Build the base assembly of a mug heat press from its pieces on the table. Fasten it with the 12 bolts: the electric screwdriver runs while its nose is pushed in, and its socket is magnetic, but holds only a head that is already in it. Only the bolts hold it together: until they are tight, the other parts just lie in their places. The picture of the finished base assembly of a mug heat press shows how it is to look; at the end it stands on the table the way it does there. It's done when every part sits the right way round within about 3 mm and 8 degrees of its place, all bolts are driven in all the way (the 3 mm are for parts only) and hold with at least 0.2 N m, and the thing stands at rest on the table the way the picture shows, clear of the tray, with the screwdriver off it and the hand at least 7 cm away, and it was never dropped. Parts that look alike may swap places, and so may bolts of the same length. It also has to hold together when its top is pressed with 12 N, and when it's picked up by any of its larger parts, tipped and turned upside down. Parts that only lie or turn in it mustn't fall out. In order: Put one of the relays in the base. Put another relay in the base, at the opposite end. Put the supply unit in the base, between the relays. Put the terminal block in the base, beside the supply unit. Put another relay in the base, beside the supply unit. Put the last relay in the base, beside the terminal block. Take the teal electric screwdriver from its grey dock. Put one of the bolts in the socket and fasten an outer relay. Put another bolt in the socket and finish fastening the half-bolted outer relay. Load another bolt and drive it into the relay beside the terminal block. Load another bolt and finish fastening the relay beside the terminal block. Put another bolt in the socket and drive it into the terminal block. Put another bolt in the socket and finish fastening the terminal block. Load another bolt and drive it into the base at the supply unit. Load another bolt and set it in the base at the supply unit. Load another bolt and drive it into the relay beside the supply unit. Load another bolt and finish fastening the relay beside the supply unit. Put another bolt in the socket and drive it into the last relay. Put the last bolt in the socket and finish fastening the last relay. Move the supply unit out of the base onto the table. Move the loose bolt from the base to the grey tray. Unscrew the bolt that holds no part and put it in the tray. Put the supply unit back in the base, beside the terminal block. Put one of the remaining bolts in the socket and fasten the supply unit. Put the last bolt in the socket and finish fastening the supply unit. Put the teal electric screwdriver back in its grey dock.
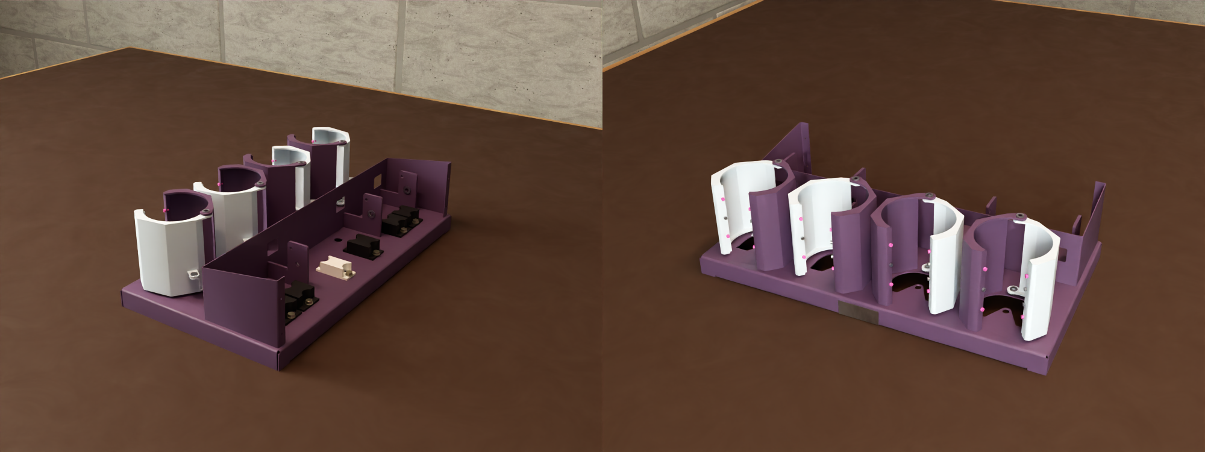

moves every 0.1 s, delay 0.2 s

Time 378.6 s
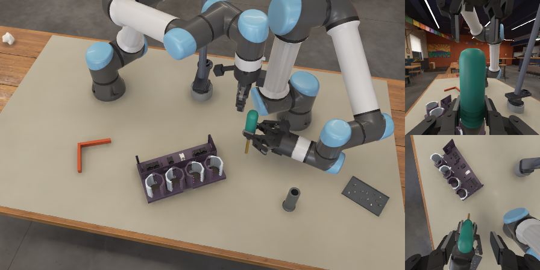C554 R532717438500600501527499596061 L538744434410500543543501590035

L490500508
L496500504500498499500
hold
hold
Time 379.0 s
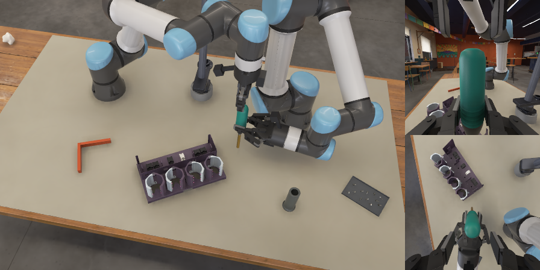C554 R532717438500600501527499596061 L532745439407500536536500593035

hold
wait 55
R500500500500500500496
R500506500
R502516500499500499500
